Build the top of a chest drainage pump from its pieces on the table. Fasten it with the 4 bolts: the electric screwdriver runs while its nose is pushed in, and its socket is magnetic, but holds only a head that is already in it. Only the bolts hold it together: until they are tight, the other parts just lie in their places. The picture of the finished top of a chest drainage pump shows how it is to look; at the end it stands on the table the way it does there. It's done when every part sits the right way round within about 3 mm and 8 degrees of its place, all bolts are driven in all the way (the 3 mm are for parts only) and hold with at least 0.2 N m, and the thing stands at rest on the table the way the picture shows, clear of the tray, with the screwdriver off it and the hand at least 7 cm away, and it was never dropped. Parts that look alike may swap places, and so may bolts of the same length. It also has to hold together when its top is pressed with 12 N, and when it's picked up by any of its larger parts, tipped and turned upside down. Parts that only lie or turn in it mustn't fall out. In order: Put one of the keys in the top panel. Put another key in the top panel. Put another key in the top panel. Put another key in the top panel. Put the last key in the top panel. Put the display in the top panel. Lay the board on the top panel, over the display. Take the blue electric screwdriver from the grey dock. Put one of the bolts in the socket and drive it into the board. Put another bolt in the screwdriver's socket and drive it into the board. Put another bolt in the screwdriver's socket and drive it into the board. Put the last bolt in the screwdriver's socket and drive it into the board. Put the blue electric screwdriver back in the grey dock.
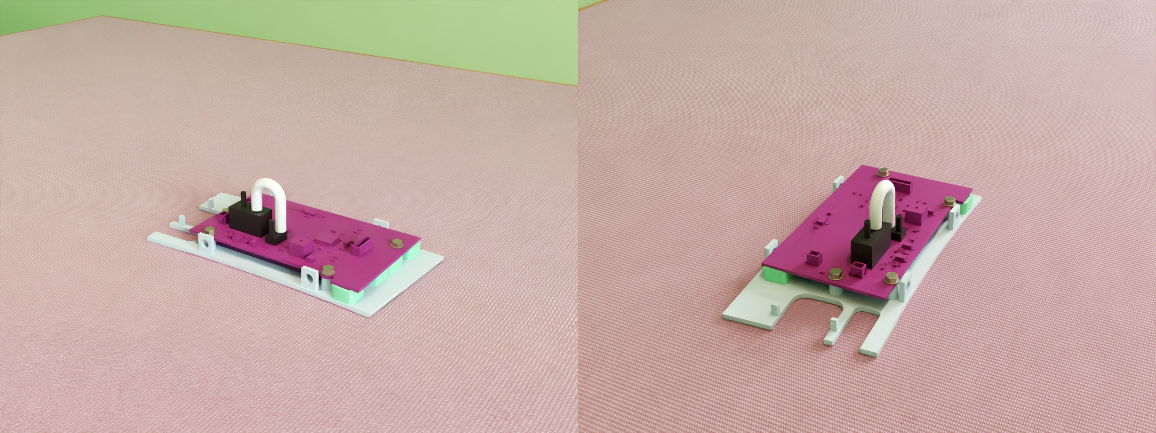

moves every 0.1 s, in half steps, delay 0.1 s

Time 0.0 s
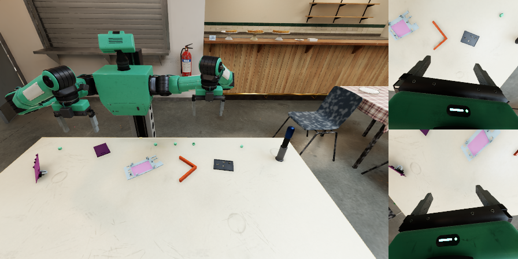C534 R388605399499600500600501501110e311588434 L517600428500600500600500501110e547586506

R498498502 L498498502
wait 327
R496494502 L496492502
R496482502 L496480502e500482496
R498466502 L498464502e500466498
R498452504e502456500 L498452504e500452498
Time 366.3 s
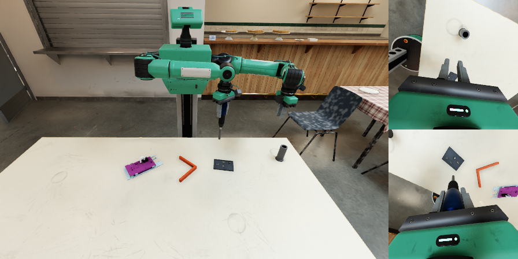C534 R534612448501600498423500436037e441557462 L614619457500600500518500402020e645580544

B499432499
B499438499
B500441499
B501448499
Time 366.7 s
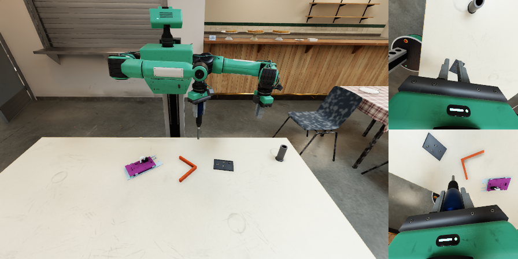C534 R505612448501600498423500436037e412557462 L585619457500600500517500402020e617580544

B500453499
B500459499
B500465499
B500473500
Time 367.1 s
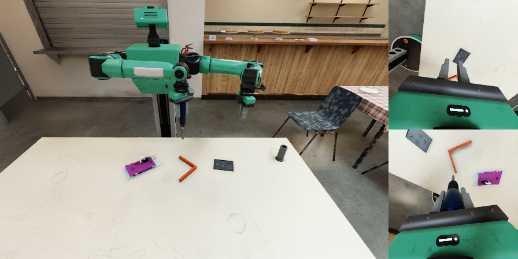C534 R487612447501600498423500436037e392557462 L567619456500600500517500401020e596580543

B500480500
R500496502 B500487500
hold
hold
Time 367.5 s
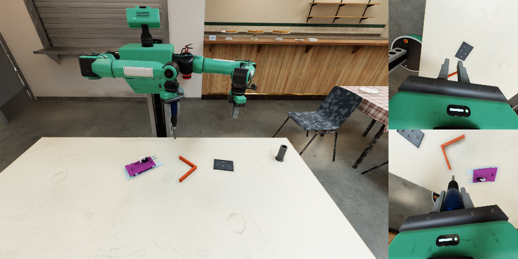C534 R476612448501600498423500436037e383557462 L556619457500600500517500401020e587580543

hold
hold
hold
hold
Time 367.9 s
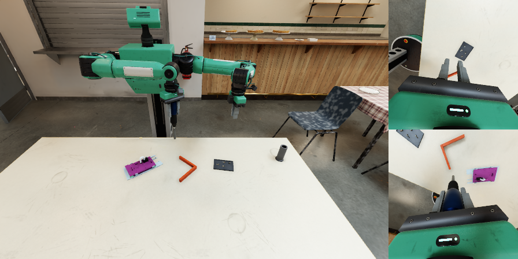C534 R476612448501600498423499436037e383557462 L556619457500600500517500401020e587580543

hold
hold
hold
hold
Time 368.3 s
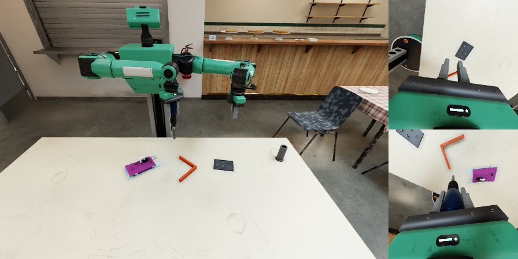C534 R475612448501600498423500436037e382557462 L555619457500600500517500401020e587580543

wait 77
R494496501 L498496502
R483496496 L496488500
R471496489 L494486499500502500497
R451498475 L489496495500506500507
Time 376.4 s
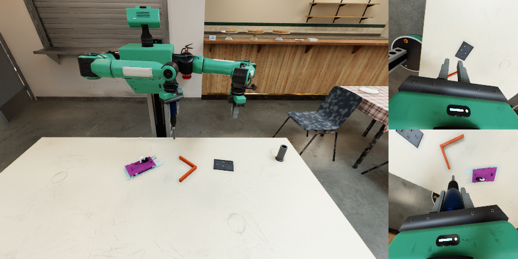C534 R474612447501600498423500436037e381557462 L555619457500600500517500401020e587580543

R434500465 L485514490500512502495
R416500455502500500500 L480540482500518502500
R408498452 L475560477500520502497
R404498448 L471576473500522502500
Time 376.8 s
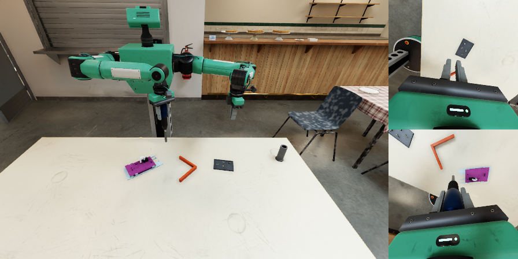C534 R464613442501600498423500436037e370558461 L553620455499600500511500401012e586583540

R406498450 L471584473500524504500
R404502452 L473588473500524504500
R404504452500500502500 L473590471500524502500
R408502452 L468588469500526502500
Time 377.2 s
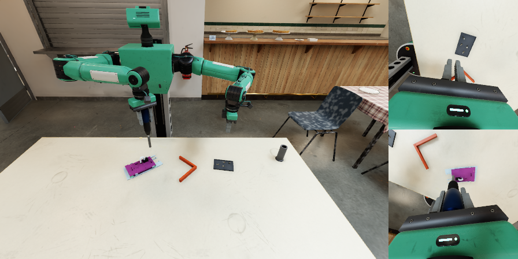C534 R442614429501600499423500436037e353559461 L547639448496600502492501400008e584589533

R412500452 L467590472500526504500
R418500455502500500500 L467592474498524504500
R429502462 L467592478498524504500
R447498474 L469588477498524502500e476540464
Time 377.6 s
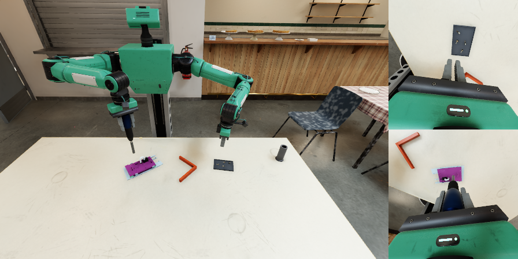C534 R424615419501600500423501436037e341561462 L541659441494600503475502403008e580599526

R466496486 L473578479498520502500
R483494496 L480566480498516502500
L487552487498512502500
L491532493
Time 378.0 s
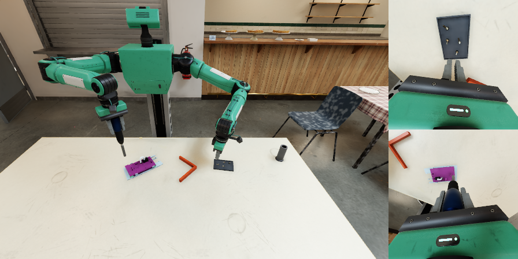C534 R416615414501600500423501436037e336562463 L536676437492600504460501408008e575607520

L496518498
L498506500
hold
hold
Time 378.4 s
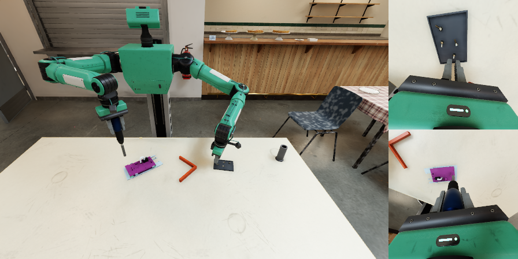C534 R416615415501600500423501436037e336562463 L535682435492600504458500409008e574609518

hold
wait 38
L498498502502500502500
L498500502503498506500
L496504502505496511500
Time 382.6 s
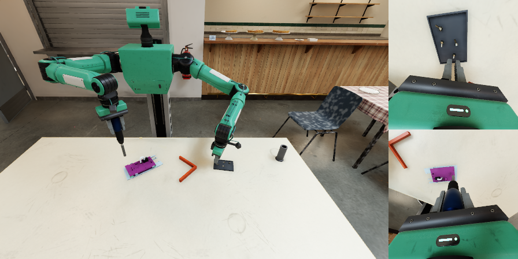C534 R416615415501600500423501436037e336562463 L535682435491599504458500409008e574609518

L498508504508494517500
L498510502508496517500
L500512502506496513500
L498510504
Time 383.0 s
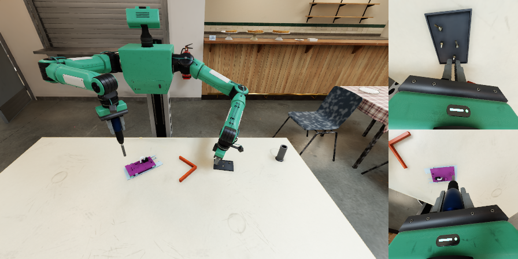C534 R416615415501600500423501436037e336562463 L535684435480598509461500408008e573611518

L500508504
L500504504
L498502502
hold
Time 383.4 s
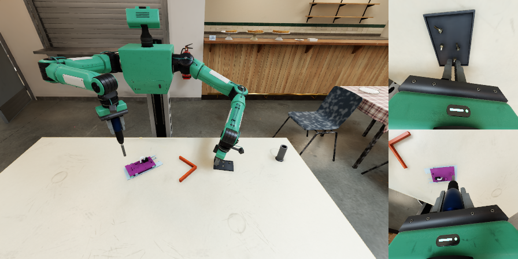C534 R416615415501600500423501436037e336562463 L535686436478597509462500408008e573612518

hold
L498496502500500500492
hold
hold
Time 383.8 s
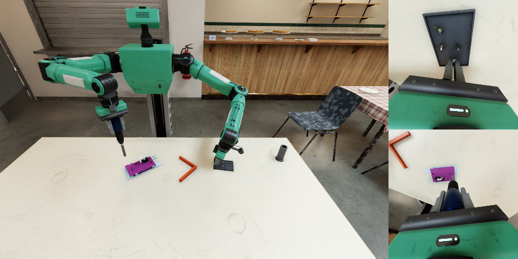C534 R416615415501600500423501436037e336562463 L535686436478597510462500408002e572612518

hold
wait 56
L498492500
R498494502498500498500 L498480500
R496494504 L498462500
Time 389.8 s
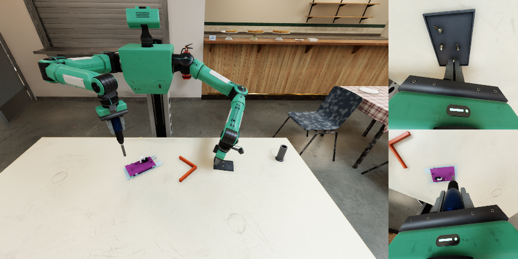C534 R416615415501600500423501436037e336562463 L535686436478597510462500408002e572612518

R497494506498500498500 L498442500
R497496506498500496500 L492426501498500500500
L482418502496504498500
R496496502498500498500 L466422500491508495500
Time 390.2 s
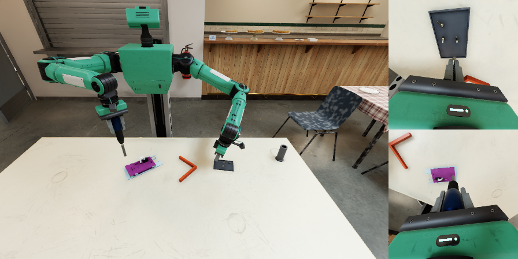C534 R416615415502600499423501436037e335562464 L534675435478597509462500408002e574608519

L447436498485512494500
L431452498481514490500
L419462497476518487500
R498496504 L411468496474520485500e485502474
